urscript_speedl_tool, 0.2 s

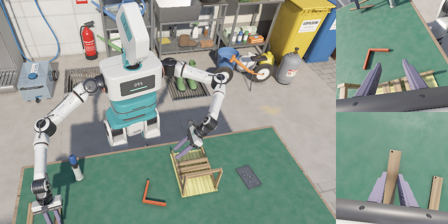R -504 1345 519, 12 95 -29, -95 3 -30, 29. L 101 1190 867, -63 75 -20, -12 16 98, 57. Base. Camera 1395, 3 71 71, 100 -4 0

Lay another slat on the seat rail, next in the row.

speedl(in_tool([0.008, -0.132, -0.109, 0.40, -0.04, 0.40]), a=5) # right
rq_move(216) # right
speedl(in_tool([0.104, -0.045, 0.007, 0.14, 0.47, 0.12]), a=5) # left
rq_move(142) # left
set_base([0.000, 0.000, 0.00])
